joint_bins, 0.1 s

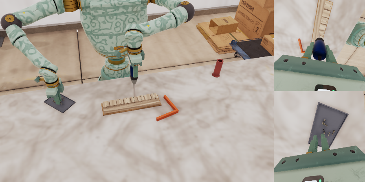R joints 90 67 -118 105 95 -67 -14, 408 -378 797, 0 0 -100, -97 26 0, 13. L joints 102 14 -96 88 126 -103 16, 486 23 987, 0 0 -100, -100 -1 0, 37. Torso joints 319. Base. Camera 1365 -165 1711, -71 16 -69, 22 98 0

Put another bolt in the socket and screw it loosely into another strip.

128 124 129 129 127 127 133 30 128 128 128 128 128 128 128 63 128 128 128 128
